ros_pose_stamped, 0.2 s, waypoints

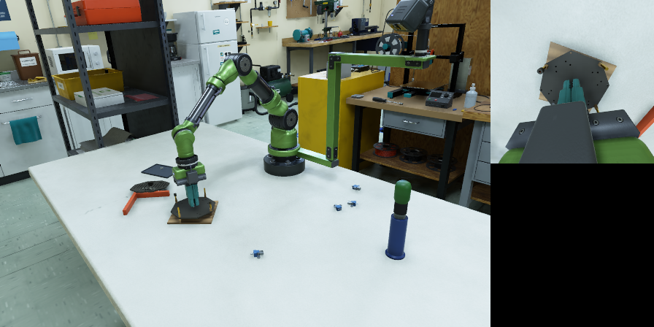R 466 54 48, 2 9 -100, 97 -25 0, 5. Camera 946 965 590, -56 -73 -38, -77 63 -6
pose: {position: {x: 0.4665, y: 0.0536, z: 0.0479}, orientation: {x: -0.791, y: -0.611, z: -0.034, w: 0.028}}
gripper: {position: 0.0054}

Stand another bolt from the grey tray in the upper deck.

pose: {position: {x: 0.4671, y: 0.0508, z: 0.0689}, orientation: {x: -0.791, y: -0.610, z: -0.033, w: 0.029}}
gripper: {position: 0.0055}
